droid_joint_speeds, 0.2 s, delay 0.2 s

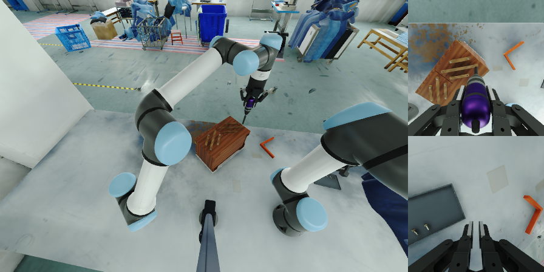R joints -67 -1 128 108 77 -47, 361 -643 98, 9 40 -91, 37 84 40, 9. L joints 41 33 40 73 90 41, 510 -144 390, 0 0 -100, 0 -100 0, 35. Camera -87 11 856, 60 9 -80, 15 -99 0

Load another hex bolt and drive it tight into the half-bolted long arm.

[0.07, 0.12, 0.10, 0.68, 0.30, -0.18, 0.89, 0.00, 0.00, 0.00, 0.00, 0.00, 0.00, 0.70]
